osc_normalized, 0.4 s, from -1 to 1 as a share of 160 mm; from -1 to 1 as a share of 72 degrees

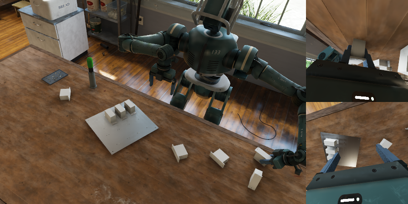R 406 -97 273, 0 0 -100, 0 100 0, 110. L 336 493 27, -21 -58 -79, 94 -34 0, 33. Base. Camera 1294 326 1091, -65 -34 -68, -51 86 5

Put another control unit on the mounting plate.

[0.000, 0.000, 0.000, 0.000, 0.000, 0.000, -1.00, 0.001, 0.000, 0.122, 0.000, 0.000, 0.000, 1.00, 0.000, 0.000, 0.000]
